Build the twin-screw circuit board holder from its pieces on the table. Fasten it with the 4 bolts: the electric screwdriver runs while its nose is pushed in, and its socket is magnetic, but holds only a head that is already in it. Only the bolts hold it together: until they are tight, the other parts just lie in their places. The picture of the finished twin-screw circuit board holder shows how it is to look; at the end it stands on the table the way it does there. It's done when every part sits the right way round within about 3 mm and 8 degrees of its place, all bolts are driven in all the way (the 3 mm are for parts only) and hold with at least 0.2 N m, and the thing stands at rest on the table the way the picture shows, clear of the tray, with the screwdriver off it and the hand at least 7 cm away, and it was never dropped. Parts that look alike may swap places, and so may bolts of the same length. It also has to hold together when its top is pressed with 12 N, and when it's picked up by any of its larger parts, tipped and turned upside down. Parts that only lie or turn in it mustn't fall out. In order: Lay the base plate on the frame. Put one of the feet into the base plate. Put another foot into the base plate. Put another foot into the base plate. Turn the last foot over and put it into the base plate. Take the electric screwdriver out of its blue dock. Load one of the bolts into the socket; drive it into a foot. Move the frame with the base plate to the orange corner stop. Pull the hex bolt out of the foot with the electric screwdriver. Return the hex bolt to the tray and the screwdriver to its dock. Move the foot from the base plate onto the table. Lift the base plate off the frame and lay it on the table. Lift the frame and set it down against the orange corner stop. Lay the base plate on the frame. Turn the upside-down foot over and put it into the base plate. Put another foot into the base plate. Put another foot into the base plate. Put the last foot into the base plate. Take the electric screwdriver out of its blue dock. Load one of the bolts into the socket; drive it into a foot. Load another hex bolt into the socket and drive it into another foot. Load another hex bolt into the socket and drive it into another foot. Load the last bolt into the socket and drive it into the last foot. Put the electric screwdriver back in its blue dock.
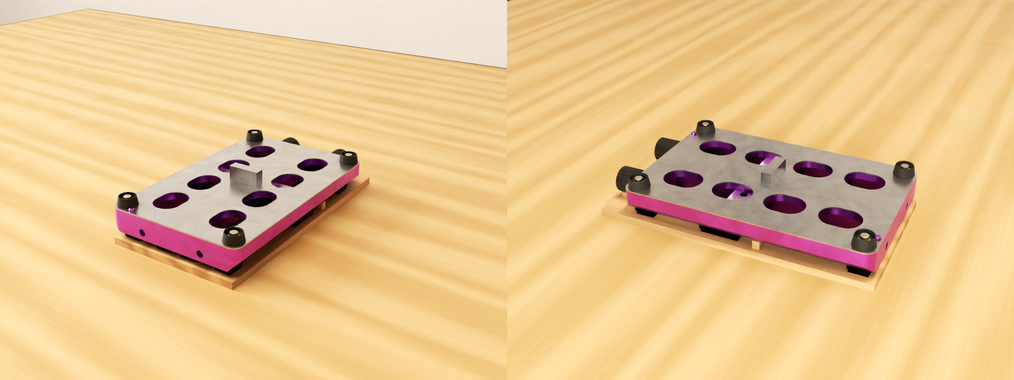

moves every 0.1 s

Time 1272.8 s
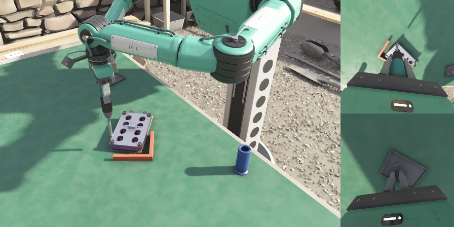C537 R430690578500600500494500400012e448618668 L450638456501600501457500590034e538588427

R502503500
R502503500
R501499500
hold
hold
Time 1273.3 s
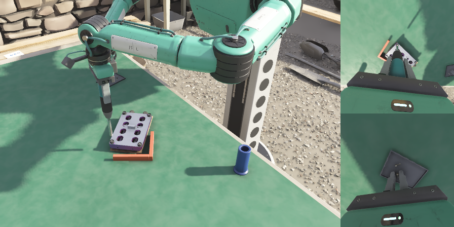C537 R430690578500600500494500400012e448619668 L450638457501600501457500590034e538588427

hold
hold
hold
hold
hold
hold
hold
hold
hold
hold
hold
R501499500500500500488
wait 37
R504495498
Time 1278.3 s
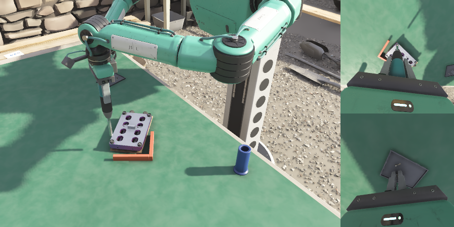C537 R430690578500600500494500400006e448619668 L450638456501600501457500590034e538588427

R507492497
R507496497
R505503499
hold
R502501500
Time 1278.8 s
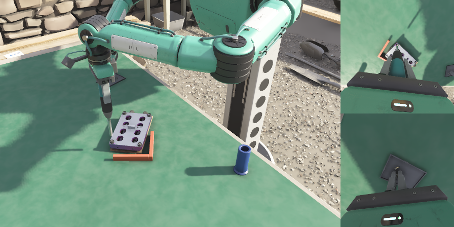C537 R433690577500600500494500400006e448619668 L450638456501600501457500590034e538588427

hold
hold
R501499500500500500514
R501499500500500500506
hold
hold
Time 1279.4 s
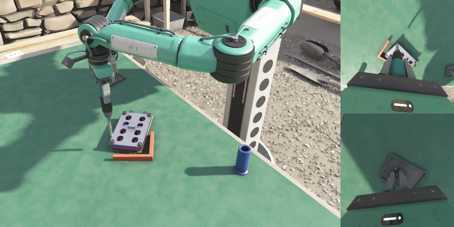C537 R433690577500600500494500400012e448619668 L450638456501600501457500590034e538588427

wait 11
R499494499
R495486499500500500503
R489486499
R486493500500500500494
R489499500
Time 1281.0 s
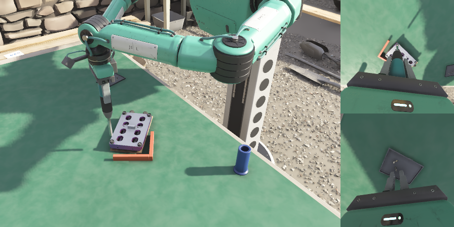C537 R428686577500600500494500400008e447618667 L450638456501600501457500590034e538588427

R495499500
hold
hold
hold
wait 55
R502500500
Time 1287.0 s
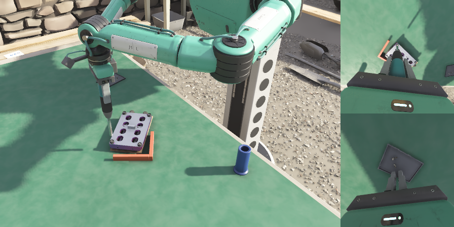C537 R427686577500600500494500400008e447618667 L450638456501600501457500590034e538588427

R504501501500499501500
R506501501500498501500
R507501501500498500500
R507501501500498500500
R506502501
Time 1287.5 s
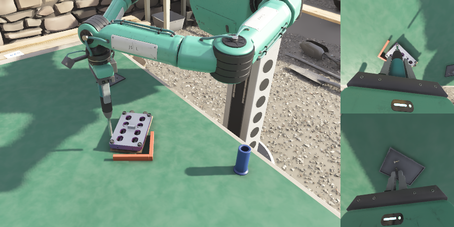C537 R429687577500600500497500400008e448618667 L450638456501600501457500590034e538588427

R504503500500499501500
R502504500500499500500
R501504500
R501504500
R502504499
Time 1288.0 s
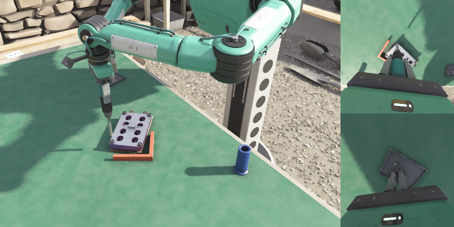C537 R430690577500600500498500400008e448619667 L450638456501600501457500590034e538588427

R501503500
R501499500
hold
hold
hold
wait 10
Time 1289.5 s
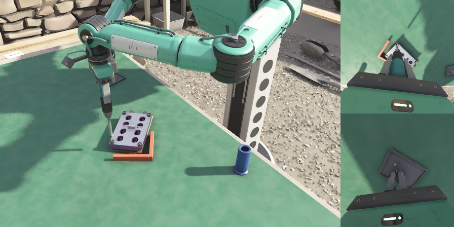C537 R430690577500600500498500400008e448619667 L450638456501600501457500590034e538588427

R501499500500500501492
hold
R502499500500500500500
hold
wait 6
R501497500 L502496500
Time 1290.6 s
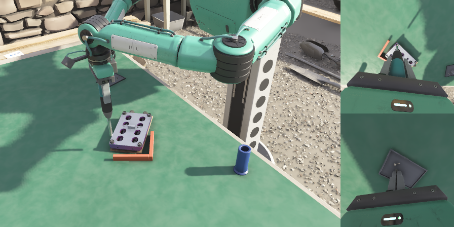C537 R430690577500600500498500400002e448619667 L450638456501600501457500590034e538588427

R501489500 L502488501
R501479500 L503480505
R505469497497503499500 L509478519
R510465492493507496500 L516482534
R519472482486513491500 L519485544
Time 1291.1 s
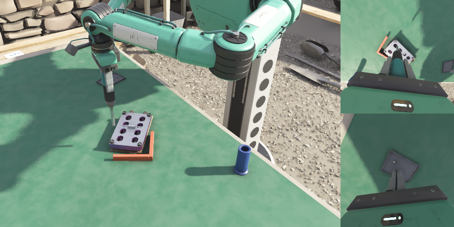C537 R431679576502600495493495400002e448614670 L453631464500600501457500590034e538585427

R525483473480518487500 L519488546
R528490469477521483500 L519490548e490497507
R528493469477521481500 L519492547
R529494469478521479500 L521491547
R530495468479519477500 L522490545
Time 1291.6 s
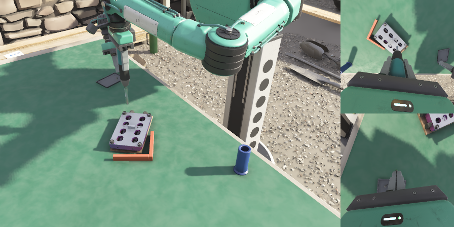C537 R445673561522586455454468417002e453614676 L462626489501600500457500590034e533584430

R531495467480518476500 L520488545e485494512
R532495467480517474500e512522501 L519488546
R533495467481515473500 L519488547e480494517
R533495467482513471500 L519491547
R532493466483511471500 L517492544
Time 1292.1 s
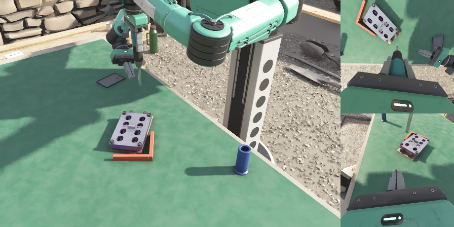C537 R461670543538550422419477446002e459626676 L472621514501600500457500590034e524582438

R532495465484509472500 L516499539
R529494465487506476500 L510506524
R525494467490503482500 L504510509
R518496474495501491500 L501507500
R511499484498501497500 L501501499
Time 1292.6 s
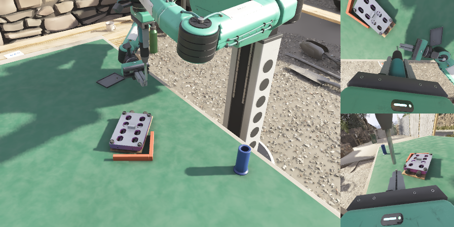C537 R475668526543517411410500457002e470647666 L476624524501600500457500590034e519584444

R505499493
hold
hold
hold
hold
hold
